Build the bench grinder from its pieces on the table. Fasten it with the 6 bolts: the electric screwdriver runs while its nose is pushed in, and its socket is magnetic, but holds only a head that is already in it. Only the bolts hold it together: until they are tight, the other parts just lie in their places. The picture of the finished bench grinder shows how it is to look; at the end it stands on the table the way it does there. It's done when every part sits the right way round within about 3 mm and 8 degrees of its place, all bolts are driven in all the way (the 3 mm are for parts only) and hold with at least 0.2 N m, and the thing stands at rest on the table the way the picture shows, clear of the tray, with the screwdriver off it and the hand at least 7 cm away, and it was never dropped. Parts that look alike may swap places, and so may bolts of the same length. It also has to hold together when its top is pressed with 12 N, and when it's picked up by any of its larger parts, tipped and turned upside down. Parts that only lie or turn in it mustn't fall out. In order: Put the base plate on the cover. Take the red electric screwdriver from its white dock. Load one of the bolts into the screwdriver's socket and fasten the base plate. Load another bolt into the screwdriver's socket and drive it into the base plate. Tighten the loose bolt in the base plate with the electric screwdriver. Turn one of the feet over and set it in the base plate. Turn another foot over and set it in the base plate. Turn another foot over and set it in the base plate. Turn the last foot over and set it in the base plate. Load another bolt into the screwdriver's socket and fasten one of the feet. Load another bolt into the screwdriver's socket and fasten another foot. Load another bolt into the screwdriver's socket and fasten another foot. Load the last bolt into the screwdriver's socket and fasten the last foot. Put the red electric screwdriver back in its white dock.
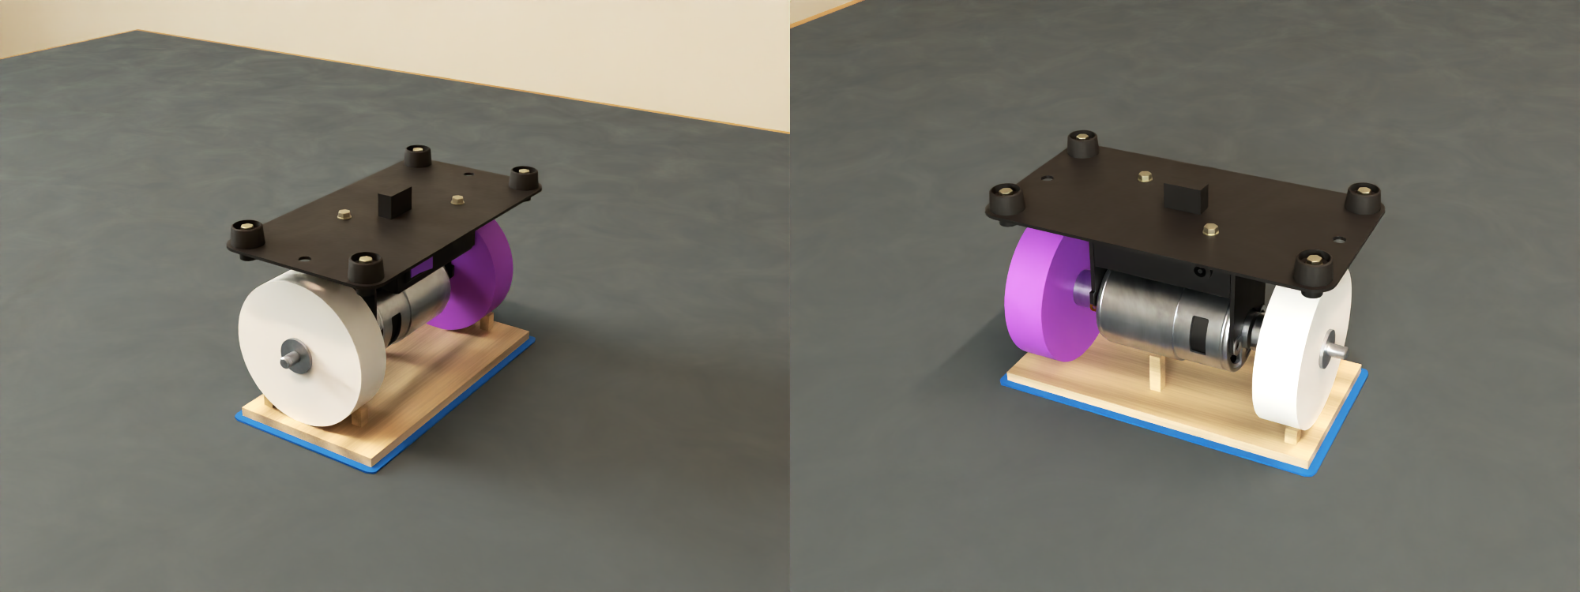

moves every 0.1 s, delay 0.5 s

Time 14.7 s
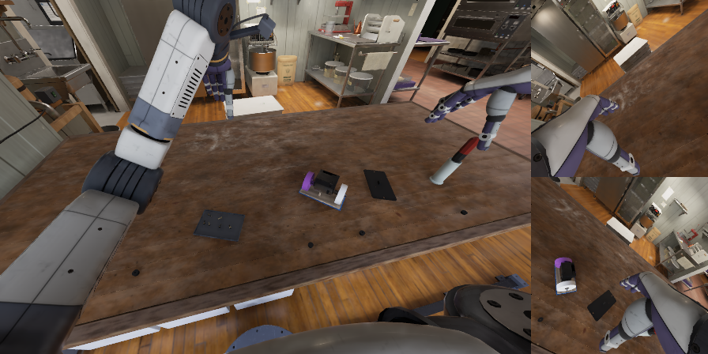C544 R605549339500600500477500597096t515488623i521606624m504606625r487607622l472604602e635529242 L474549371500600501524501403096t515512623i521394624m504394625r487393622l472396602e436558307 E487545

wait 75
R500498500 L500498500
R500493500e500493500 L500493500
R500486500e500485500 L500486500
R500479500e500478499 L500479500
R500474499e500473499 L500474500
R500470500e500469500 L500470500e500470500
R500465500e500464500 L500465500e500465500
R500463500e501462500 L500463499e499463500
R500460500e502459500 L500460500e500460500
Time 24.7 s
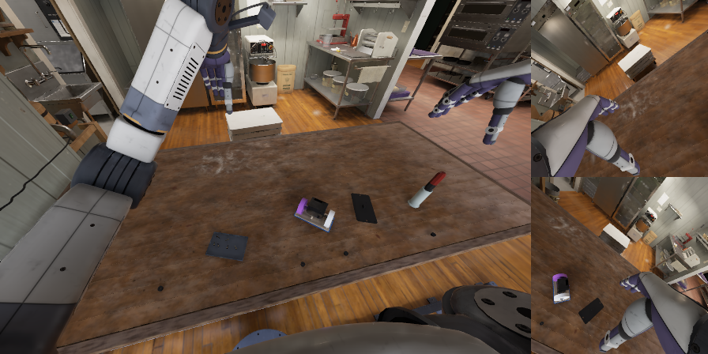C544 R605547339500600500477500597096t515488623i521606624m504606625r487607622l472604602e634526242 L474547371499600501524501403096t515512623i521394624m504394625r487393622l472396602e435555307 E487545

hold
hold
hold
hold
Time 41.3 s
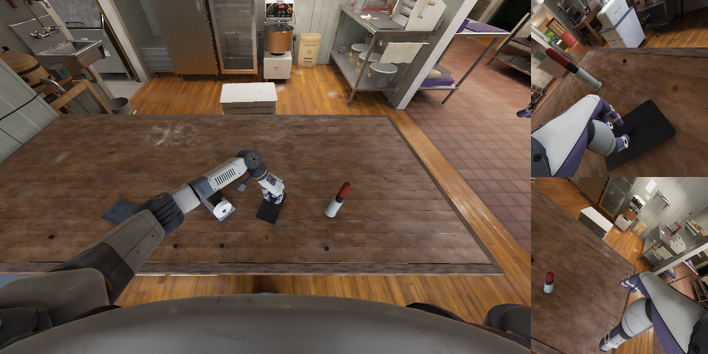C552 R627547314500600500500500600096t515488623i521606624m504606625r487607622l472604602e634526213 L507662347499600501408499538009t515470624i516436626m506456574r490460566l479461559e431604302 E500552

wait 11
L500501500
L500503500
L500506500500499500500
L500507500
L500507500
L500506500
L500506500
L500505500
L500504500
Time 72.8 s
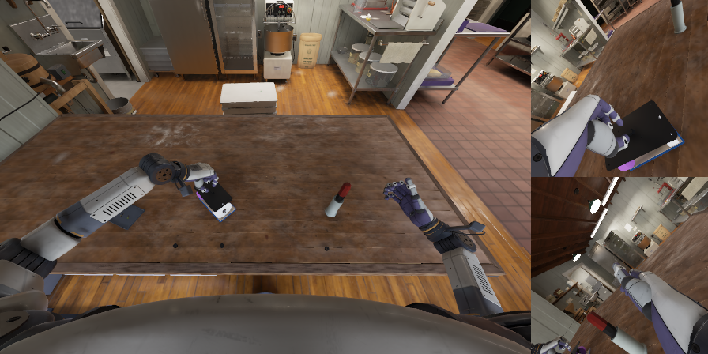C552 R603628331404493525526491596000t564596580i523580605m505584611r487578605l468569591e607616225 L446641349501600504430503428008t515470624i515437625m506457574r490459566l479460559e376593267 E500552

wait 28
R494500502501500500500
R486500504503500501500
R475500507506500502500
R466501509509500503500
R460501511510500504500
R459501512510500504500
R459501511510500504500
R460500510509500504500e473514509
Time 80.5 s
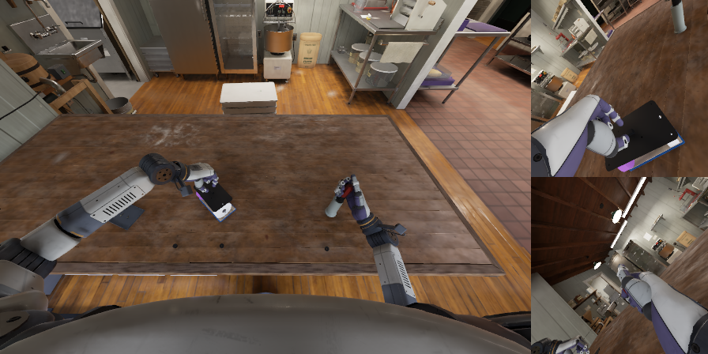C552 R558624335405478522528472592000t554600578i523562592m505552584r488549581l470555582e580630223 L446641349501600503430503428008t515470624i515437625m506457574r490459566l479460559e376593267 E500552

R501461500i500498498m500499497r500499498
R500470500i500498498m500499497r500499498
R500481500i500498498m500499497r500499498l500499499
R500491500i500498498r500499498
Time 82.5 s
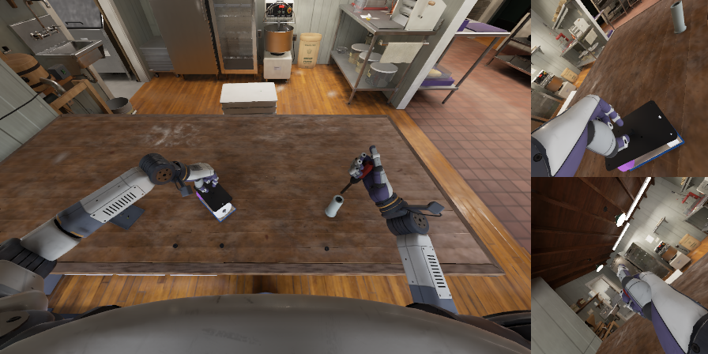C552 R559594335405478522528472592000t555600578i522551584m505542575r488541573l470551578e592625222 L446641349501600504430503428008t515470624i515437625m506457574r490459566l479460559e376593267 E500552

Rm500500497r500500498l500499499
R500499500500500499500i500499497m500500497r500500498
Rm500500497r500500498
Ri500499497m500500497r500500498
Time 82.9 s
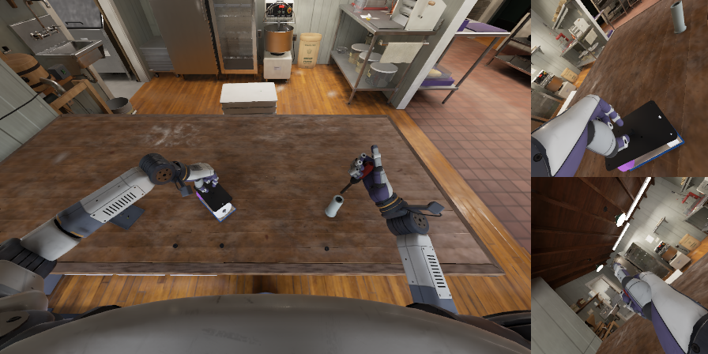C552 R559594335405478522528472592000t565596580i522550583m505541573r488540572l470550577e592625222 L446641349501600504430503428008t515470624i515437625m506457574r490459566l479460559e376593267 E500552

Rr500500498l501500499
Ri500499497m500500497r500500498
Rr500500498
Ri500499497m500500497r500500498l500499499
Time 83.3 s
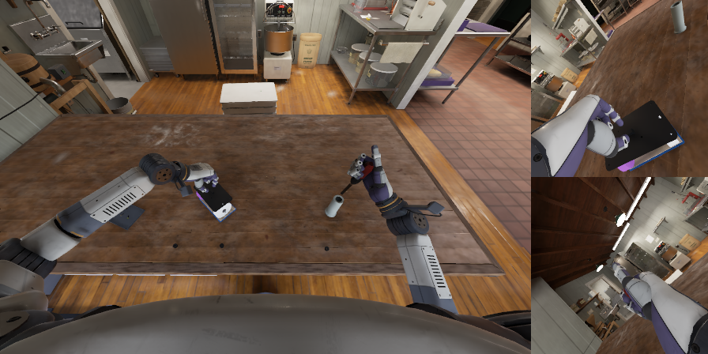C552 R559594335405479522528472592000t565595580i522549582m505540572r488539570l470549576e592625222 L446641349501600504430503428008t515470624i515437625m506457574r490459566l479460559e376593267 E500552

Rr500500498
Rm500500497r500500498
Ri500499497r500500498l500499499
Rm500500497
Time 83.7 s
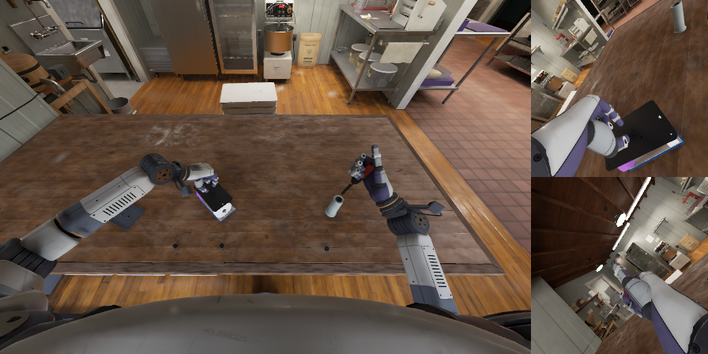C552 R559594335405479522528472592000t565595580i522548581m505539570r489538569l471549576e592625222 L446641349501600504430503428008t515470624i515437625m506457574r490459566l479460559e376593267 E500552

Rr500500498
Ri500499497m500500497 Lt500501501i499498501
Rr500500498l500499499 Lt500510502i499488502
Lt500525502i499476502
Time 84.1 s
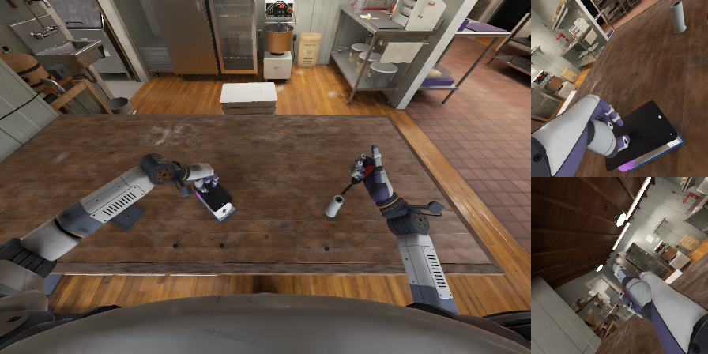C552 R559594335405479522528472592000t565595580i522548581m505539570r489537568l471549575e592625222 L446641349501600504430503428008t515470624i515437625m506457574r490459566l479460559e376593267 E500552

Rm500500497r500500498 Lt501533500i499465498
Ri500499497 Lt501532497i501472497
Rr500500498 Lt500521497i501481497
Rm500500497l500499499
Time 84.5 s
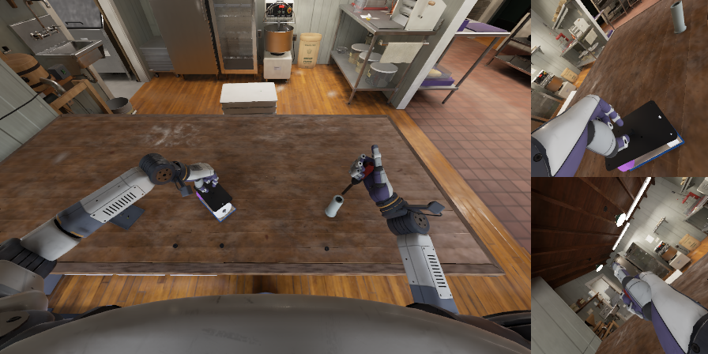C552 R559594335405479522528472592000t566595580i522547580m505538569r489537568l471548575e592625222 L446641349501600504430503428009t515470624i515435626m506457574r490459566l479460559e376593267 E500552

Rr500500497 Lt500504499
hold
Rm500500497
Ri500499497 L500498500
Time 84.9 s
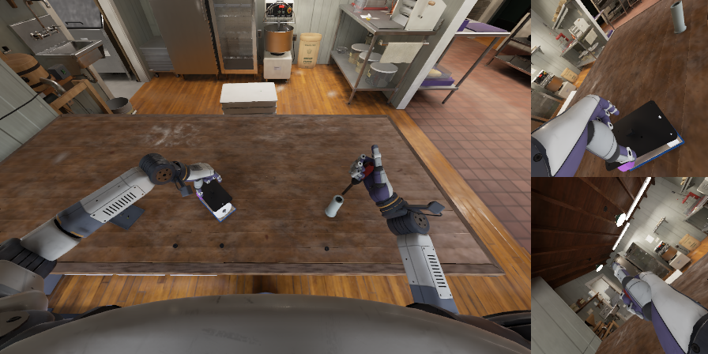C552 R559594335405479522528472592000t566595580i522546580m505538569r489536567l471547574e592625222 L446641349501600504430503428062t515505625i514400625m506457574r490459566l479460559e376593267 E500552

L500496500
Rm500500497 L500495500
L500496500
Rl500499499 L500497500
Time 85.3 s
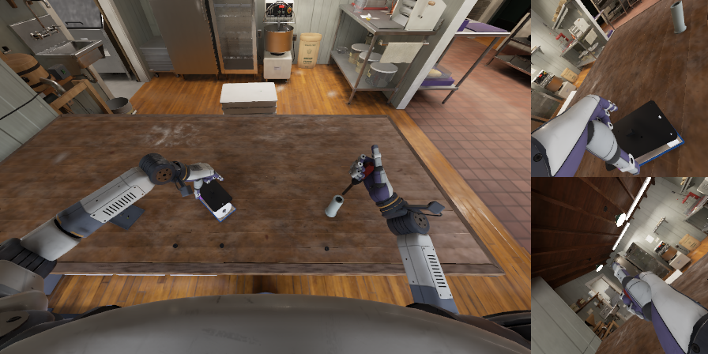C552 R559594335405479522528472592000t566595580i522546580m505538569r489536566l471546574e592625222 L446641349501600504430503428070t515512623i515396624m506457574r490459566l479460559e376593267 E500552

hold
hold
Rm500500497
hold
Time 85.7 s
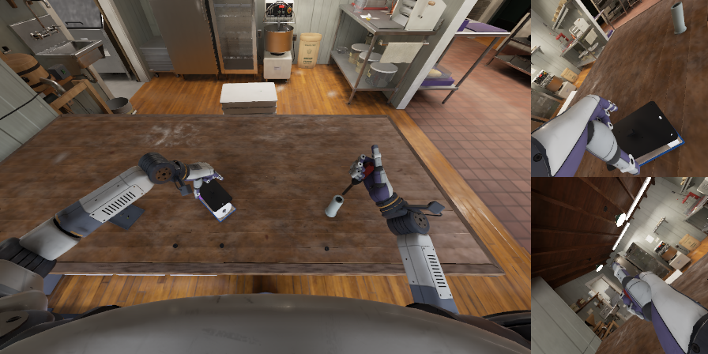C552 R559594335405479522528472592000t566595580i522546580m505537568r489536566l471546574e592625222 L446639349501600503430503428070t515512623i515396624m506457574r490459566l479460559e376592268 E500552

B500501500
B500507500
B500517500
B500530500
B500541499
B500550499
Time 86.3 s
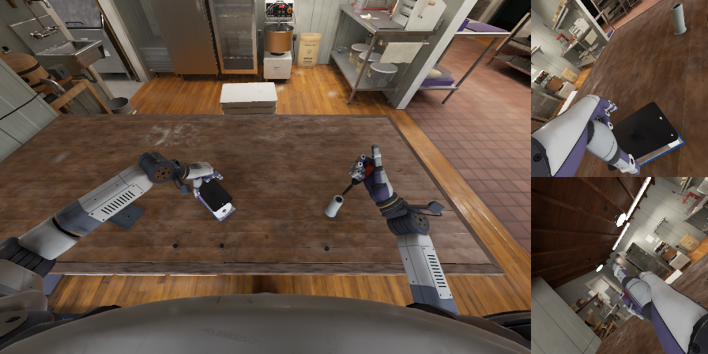C552 R559594335405479522528472592000t566595580i522546579m505537568r489536566l471546573e592625222 L446639349501600504430503428070t515512623i515396624m506457574r490459566l479460559e376592268 E500552

B500558499
B501564500
B501568499
B500570499
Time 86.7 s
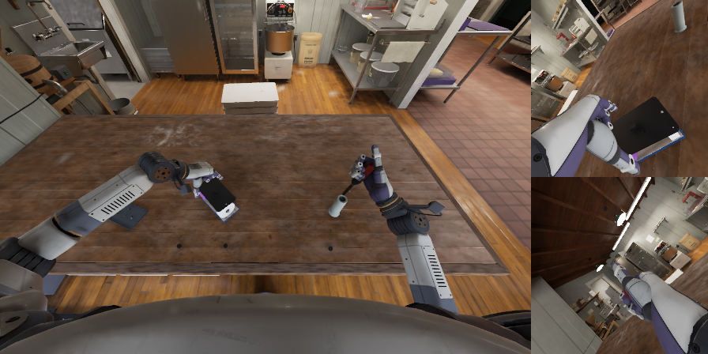C552 R558594335405479522528472592000t566595580i522546579m505537568r489536566l471546573e589625222 L445639349500600504430503428070t515512623i515396624m506457574r490459566l479460559e372592268 E500552

B500572499
B500570499
B500566499
R501500500 B500561499
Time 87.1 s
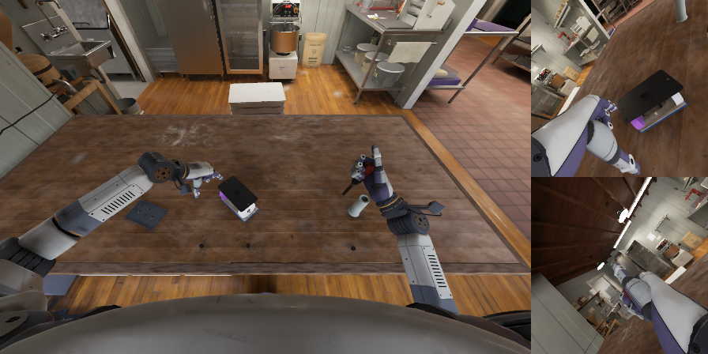C552 R558594335405479522528472592000t566595580i522546579m505537568r489536566l471546573e589625222 L446639349501600504430503428070t515512623i515396624m506457574r490459566l479460559e372592268 E500552

B500553500
B500545500
B500535500
B500524499
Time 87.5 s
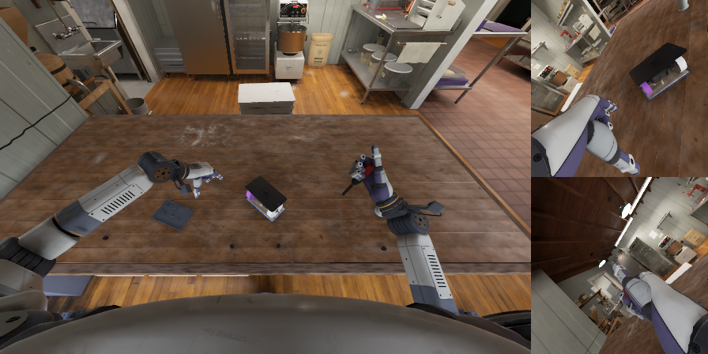C552 R559594335405479522528472592000t566595580i522546579m505537568r489536566l471546573e593625222 L446639349501600504430503428070t515512623i515396624m506457574r490459566l479460559e376592268 E500552

B500512499
hold
hold
hold
